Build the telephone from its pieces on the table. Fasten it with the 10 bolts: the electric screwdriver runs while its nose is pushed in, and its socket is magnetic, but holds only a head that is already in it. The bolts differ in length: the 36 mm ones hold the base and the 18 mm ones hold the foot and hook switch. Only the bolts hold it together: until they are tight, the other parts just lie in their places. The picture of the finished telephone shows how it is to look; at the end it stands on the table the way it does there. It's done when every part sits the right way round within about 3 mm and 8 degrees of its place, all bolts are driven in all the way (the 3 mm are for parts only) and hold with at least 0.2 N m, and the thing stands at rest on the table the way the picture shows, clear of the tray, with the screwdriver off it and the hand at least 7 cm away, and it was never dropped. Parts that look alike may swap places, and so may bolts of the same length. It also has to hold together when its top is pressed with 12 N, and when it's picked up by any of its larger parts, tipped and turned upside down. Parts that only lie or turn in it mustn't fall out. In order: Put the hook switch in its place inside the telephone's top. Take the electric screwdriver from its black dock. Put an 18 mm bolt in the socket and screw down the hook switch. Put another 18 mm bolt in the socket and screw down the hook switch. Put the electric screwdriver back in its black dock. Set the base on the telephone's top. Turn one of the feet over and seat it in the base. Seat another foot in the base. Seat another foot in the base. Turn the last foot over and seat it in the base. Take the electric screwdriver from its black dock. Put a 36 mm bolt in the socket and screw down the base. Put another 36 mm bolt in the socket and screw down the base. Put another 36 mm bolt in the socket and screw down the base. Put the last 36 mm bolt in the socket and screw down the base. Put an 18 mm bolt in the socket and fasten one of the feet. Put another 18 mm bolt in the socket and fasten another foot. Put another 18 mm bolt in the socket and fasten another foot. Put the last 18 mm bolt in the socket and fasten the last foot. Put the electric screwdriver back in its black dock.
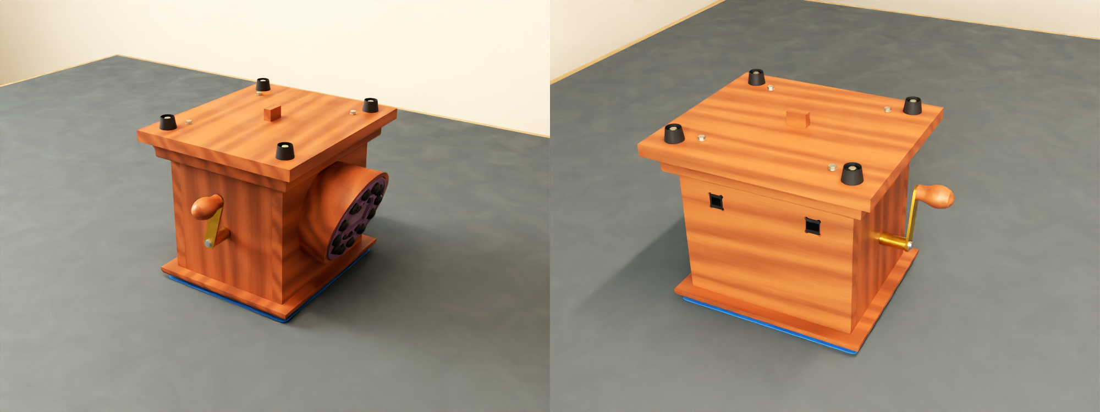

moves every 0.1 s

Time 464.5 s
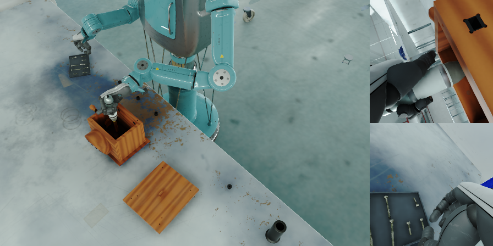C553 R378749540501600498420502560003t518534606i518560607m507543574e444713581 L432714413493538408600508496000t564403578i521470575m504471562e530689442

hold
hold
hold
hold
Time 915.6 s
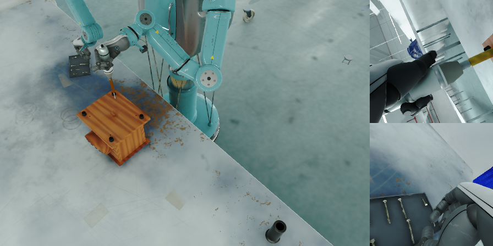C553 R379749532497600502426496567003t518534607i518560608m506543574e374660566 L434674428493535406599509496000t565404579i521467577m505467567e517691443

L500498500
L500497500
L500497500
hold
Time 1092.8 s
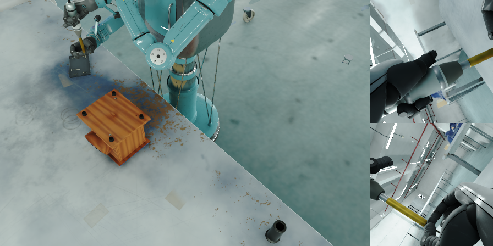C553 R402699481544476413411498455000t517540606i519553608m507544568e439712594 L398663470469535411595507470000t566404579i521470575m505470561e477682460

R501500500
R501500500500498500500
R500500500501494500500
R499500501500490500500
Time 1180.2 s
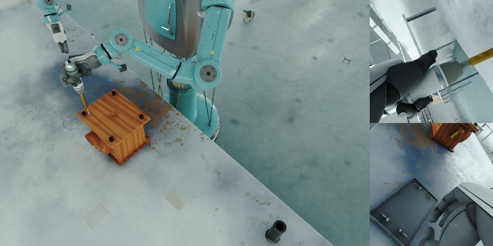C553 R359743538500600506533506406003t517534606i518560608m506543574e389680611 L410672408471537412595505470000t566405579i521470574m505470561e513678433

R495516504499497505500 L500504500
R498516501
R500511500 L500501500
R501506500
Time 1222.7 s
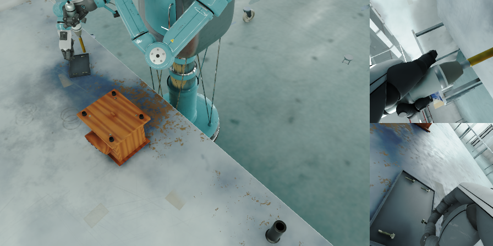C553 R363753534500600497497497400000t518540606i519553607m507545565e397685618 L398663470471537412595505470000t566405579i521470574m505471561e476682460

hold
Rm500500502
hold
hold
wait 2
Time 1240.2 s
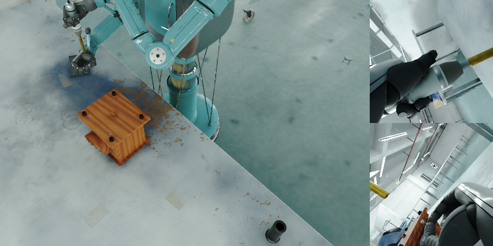C553 R403716481571481432431501428000t518540606i519553607m507544567e429711586 L398663470471537412595505470000t566405579i521470574m505471561e476682460

R499489499499487500500
R499487499500484500500e469491494
R498486500500483500500
R498486501500482500500
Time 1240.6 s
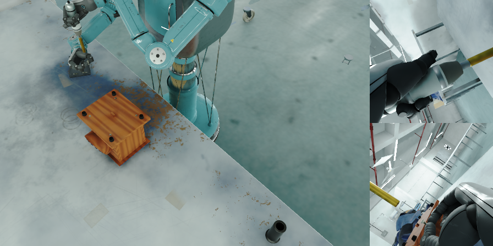C553 R403711481584480450449501414000t518540606i519553607m507544567e418708583 L398663470471537412595505470000t566405579i521470574m505471561e476682460

R498486502500482499500
R497487502500484500500
R497487502500487500500
R498488501500491500500
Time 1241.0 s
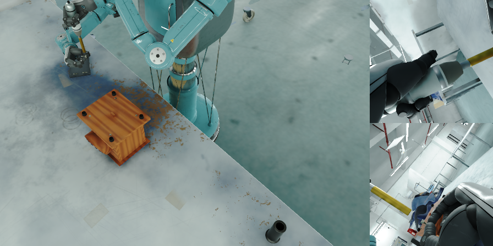C553 R403705483593480469468501405000t518540606i519553607m507544567e408703577 L398663470471537412595505470000t566405579i521470574m505471561e476682460

R500490501500495500500
R500493500
R500495500
hold
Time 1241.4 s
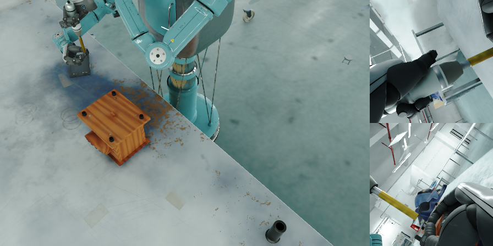C553 R403703483594480471471501404000t518540606i519553607m507544567e406702576 L398663470471537412595505470000t566405579i521470574m505471561e476682460

hold
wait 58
R501499499
R501498499
R502496498500499499500
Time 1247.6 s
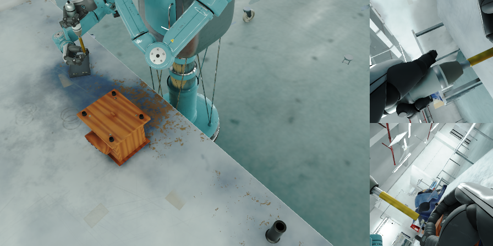C553 R403702482594480471471501404000t518540606i519553607m507544567e406702576 L398663470471537412595505470000t566405579i521470574m505471561e476682460

R501496498
R501496498
hold
R500498500500498500500
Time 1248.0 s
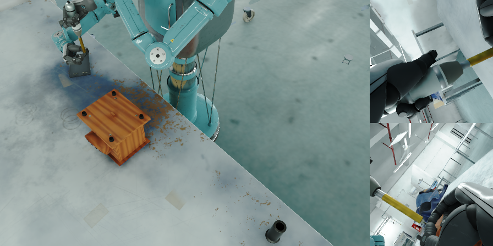C553 R403701482594479472472501404000t518540606i519553607m507544567e406702576 L398663470471537412595505470000t566405579i521470574m505471561e476682460

R500498500500497500500
R500498499499496500500
R500499499499495500500
R500500500500496500500
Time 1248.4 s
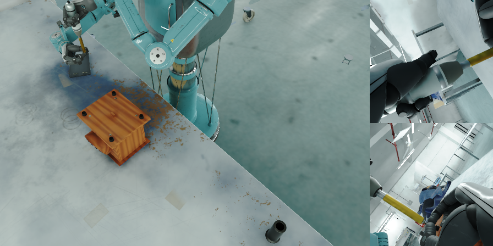C553 R403700482595479478477500403000t518540606i519553607m507544567e405700573 L398663470471537412595505470000t566405579i521470574m505471561e476682460

hold
R501500501
R500499501500503500500
R499499501500505500500
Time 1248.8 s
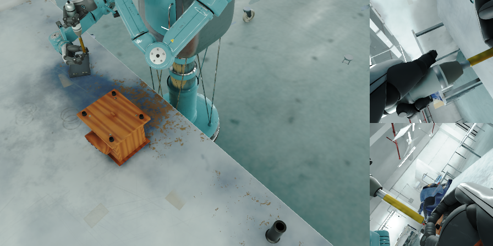C553 R404700482595479478477501403000t518540606i519553607m507544567e405701573 L398663470471537412595505470000t566405579i521470574m505471561e476682460

R499499501500506500500
R499500501500507500500
R499500500500507500500
R500500499500506500500
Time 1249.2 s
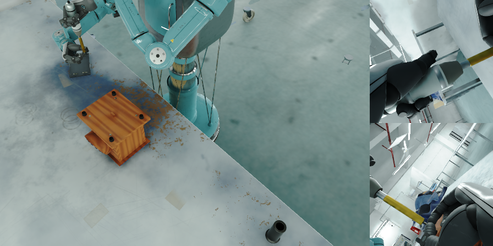C553 R403700482593479470469501405000t518540606i519553608m507544567e407703577 L398663470471537412595505470000t566405579i521470574m505471561e476682460

R501500499500505500500
R501500499
R501499499500500500500
R502499500500497500500
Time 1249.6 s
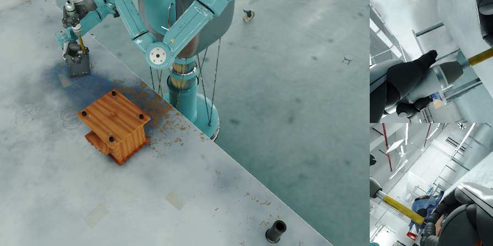C553 R403700481591479465464501407000t518540606i519553608m507544567e409704579 L398663470471537412595505470000t566405579i521470574m505471561e476682460

R502500501500495500500
R501500501500494500500
R500499501500493500500
R499499501500493500500
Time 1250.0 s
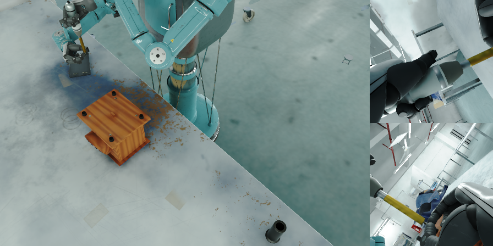C553 R404700482593479471471501404000t518540606i519553607m507544567e406702576 L398663470471537412595505470000t566405579i521470574m505470561e476682460

R498500500500494500500
R498500500500495500500
R499500500
R500499499500500500500
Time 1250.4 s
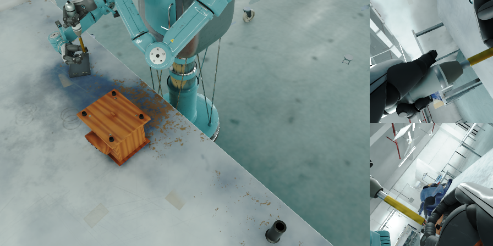C553 R403700482595479479479501402000t518540606i519553608m507544567e404700572 L398663470471537412595505470000t566405579i521470574m505471561e476682460

R500499499500502500500
R500499500500504500500
R500500501500505500500
R501501501500505500500
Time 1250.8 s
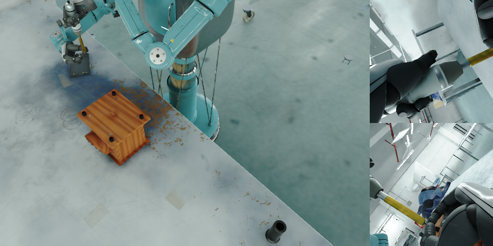C553 R403699482594479475474501403000t518540606i519553608m507544567e406701574 L398663470471537412595505470000t566405579i521470574m505471561e476682460

R501503500
R500505500
R500507500
R500508500
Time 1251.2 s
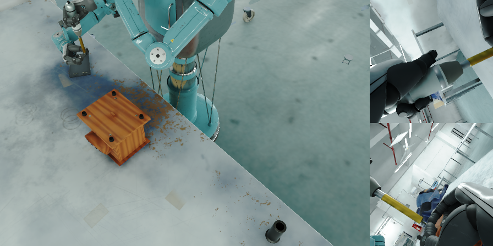C553 R403701482594479472472501404000t518540606i519553608m507544568e407702575 L398663470471537412595505470000t566405579i521470574m505471561e476682460

R501507500
R500505500
R500503500i500499500
Rt500501499
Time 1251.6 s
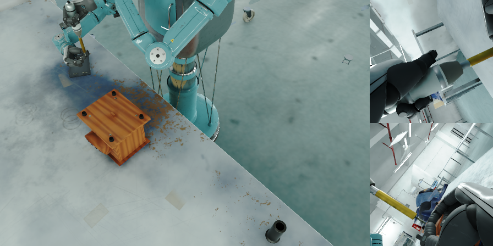C553 R403704482594479472472501404000t518541606i519552607m507544568e407702574 L398663470471537412595505470000t566405579i521470574m505471561e476682460

hold
hold
hold
hold
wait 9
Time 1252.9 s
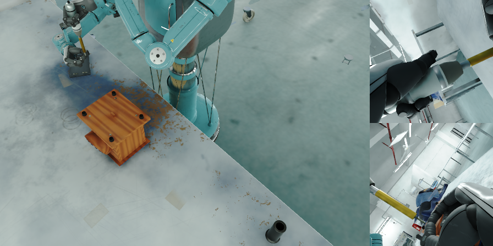C553 R403704482594479472472501404000t518541606i519552607m507544568e407702574 L398663470471537412595505470000t566405579i521470574m505471561e476682460

hold
hold
R499500500
R495503502i500501500m500500502
R489505504500501500500t500499500i500502500
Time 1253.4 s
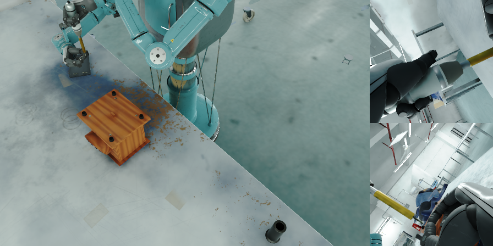C553 R402704482594479472472501404000t518541606i519553607m507544568e407702574 L398663470471537412595505470000t566405579i521470574m505471561e476682460

R480507506t500493501i499508500
R475507508i499507501m500500502
R481504506
Rm500500502
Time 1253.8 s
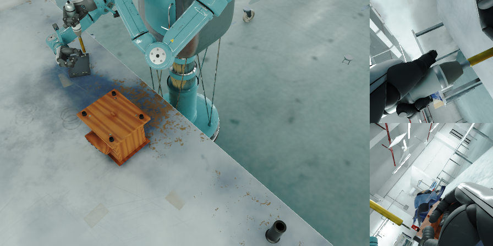C553 R394707484593478472471501404003t518534607i518560608m507544571e403699571 L398663470471537412595505470000t566405579i521470574m505471561e476682460

R499500501m499500502
Rm499500502
Rm500500502
hold
Rm500500502
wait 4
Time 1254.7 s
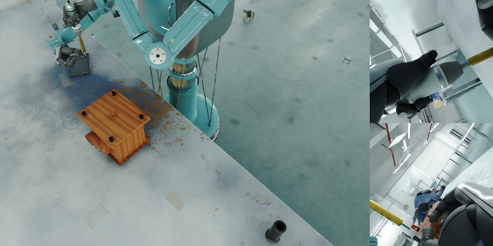C553 R394707485593479472471501404003t518534607i518560608m506544574e403699571 L398663470471537412595505470000t566405579i521470574m505471561e476682460

hold
hold
hold
hold
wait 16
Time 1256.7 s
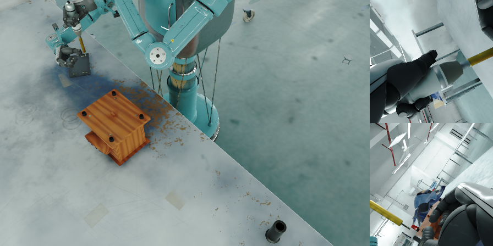C553 R394707485593479472471501404003t518534607i518560608m506544574e403699571 L398663470471537412595505470000t566405579i521470574m505471561e476682460

hold
hold
hold
hold
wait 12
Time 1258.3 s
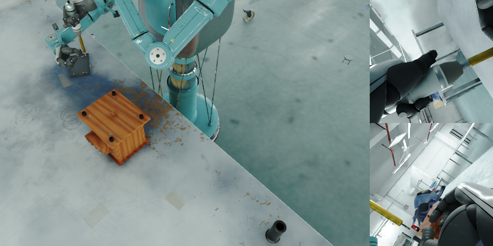C553 R394707485593479472471501404003t518534607i518560608m506544574e403699571 L398663470471537412595505470000t566405579i521470574m505471561e476682460

hold
hold
hold
hold
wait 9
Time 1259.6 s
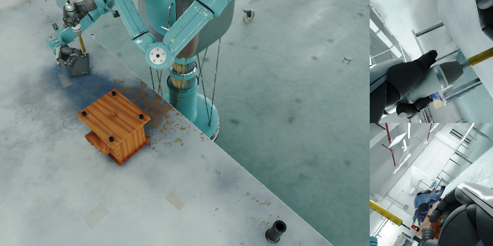C553 R394707485593479472471501404003t518534607i518560608m506544574e403699571 L398663470471537412595505470000t566405579i521470574m505471561e476682460

hold
hold
hold
hold
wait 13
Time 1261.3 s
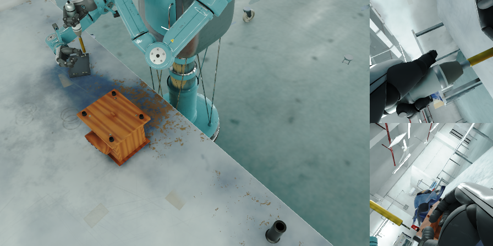C553 R394707485593479472471501404003t518534607i518560608m506544574e403699571 L398663470471537412595505470000t566405579i521470574m505471561e476682460

hold
hold
hold
hold
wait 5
